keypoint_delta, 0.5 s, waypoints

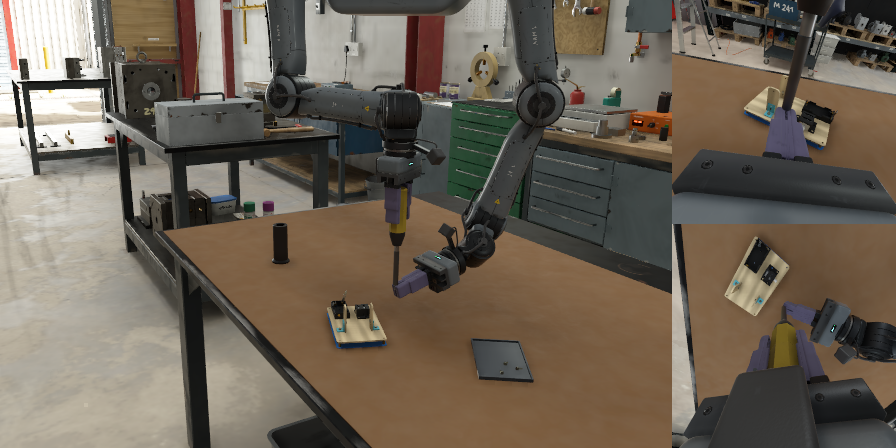R 126 351 1217, 0 100 0, 55 0 83, 32. L 138 515 1223, -84 27 -47, -48 0 87, 1. Base. Camera 594, 0 29 96, 100 -1 0

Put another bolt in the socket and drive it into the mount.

R500501499516499529485499473 L500499500502499495497499503 B500500500
